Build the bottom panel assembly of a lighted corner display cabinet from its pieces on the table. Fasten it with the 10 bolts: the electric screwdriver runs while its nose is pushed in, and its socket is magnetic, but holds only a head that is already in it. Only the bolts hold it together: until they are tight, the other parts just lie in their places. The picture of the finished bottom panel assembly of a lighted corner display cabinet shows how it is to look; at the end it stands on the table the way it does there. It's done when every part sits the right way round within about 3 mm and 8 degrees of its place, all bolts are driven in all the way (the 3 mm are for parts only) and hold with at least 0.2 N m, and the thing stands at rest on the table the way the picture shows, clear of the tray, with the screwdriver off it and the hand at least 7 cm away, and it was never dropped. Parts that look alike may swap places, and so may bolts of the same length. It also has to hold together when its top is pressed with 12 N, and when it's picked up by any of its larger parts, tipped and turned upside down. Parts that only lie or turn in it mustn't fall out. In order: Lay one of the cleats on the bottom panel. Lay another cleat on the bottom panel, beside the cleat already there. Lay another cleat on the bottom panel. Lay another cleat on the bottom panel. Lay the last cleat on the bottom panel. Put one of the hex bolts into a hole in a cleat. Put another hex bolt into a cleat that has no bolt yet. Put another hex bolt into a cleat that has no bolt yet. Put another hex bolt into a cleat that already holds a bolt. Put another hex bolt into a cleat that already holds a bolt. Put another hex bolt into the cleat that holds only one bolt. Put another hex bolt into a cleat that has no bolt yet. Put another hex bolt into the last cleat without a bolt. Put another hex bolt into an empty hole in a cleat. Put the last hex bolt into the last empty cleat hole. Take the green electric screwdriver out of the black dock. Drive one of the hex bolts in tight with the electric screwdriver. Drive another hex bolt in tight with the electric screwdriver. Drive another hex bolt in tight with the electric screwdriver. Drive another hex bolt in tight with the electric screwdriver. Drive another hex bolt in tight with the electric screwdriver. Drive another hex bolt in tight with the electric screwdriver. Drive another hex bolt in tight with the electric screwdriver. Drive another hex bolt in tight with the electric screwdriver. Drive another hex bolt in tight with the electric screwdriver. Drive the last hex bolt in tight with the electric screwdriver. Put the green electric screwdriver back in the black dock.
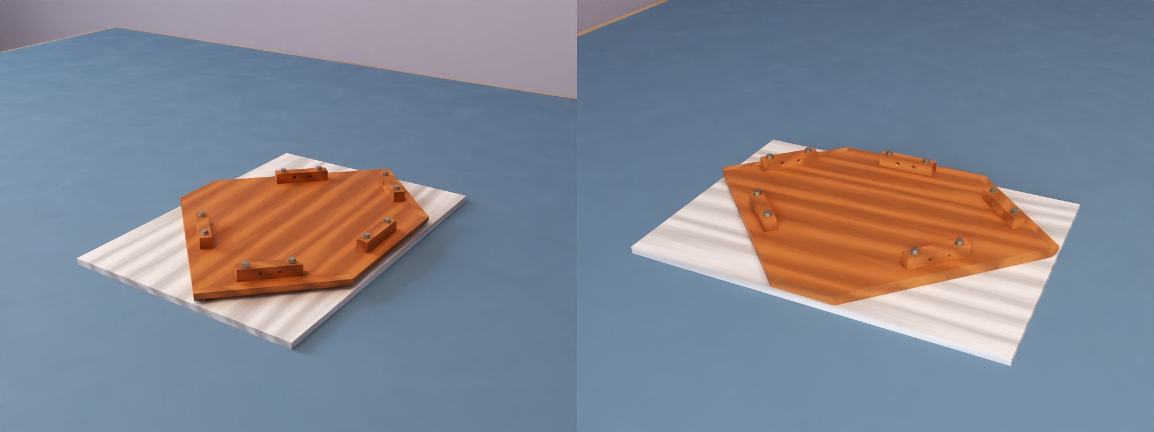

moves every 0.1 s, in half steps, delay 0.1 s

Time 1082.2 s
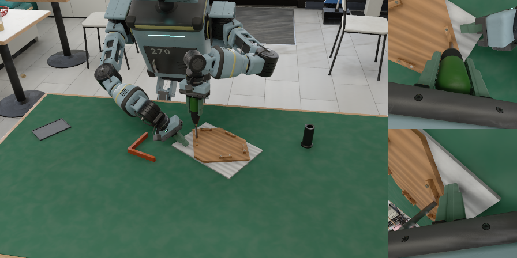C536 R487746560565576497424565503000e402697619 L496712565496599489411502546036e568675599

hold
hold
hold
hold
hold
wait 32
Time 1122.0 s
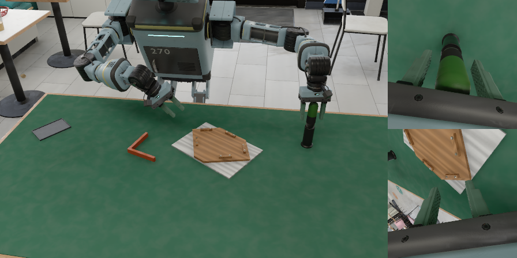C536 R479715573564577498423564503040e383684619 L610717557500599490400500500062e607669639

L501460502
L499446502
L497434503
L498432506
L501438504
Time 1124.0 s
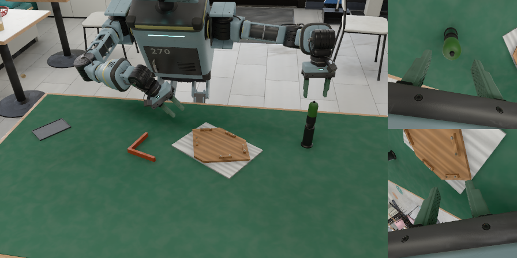C536 R479715573564577498423564503040e383684619 L610692558500599489400500500062e606665636

done
